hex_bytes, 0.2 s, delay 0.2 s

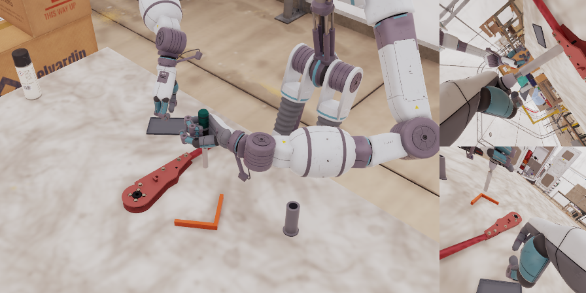R -205 1086 1399, 0 100 0, -34 0 -94, 5, tips 24 40 133, 27 76 135, 9 55 93. L -147 931 1122, -100 -5 -7, 7 6 -100, 0, tips 47 -77 128, 30 -52 80, 7 -50 80. Base. Camera 1970, -2 66 75, 100 3 0

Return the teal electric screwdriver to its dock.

800800800800800800F4F8008008008008008008008008007728F96058C980E7F1FFF800800800800800800800800800800800800
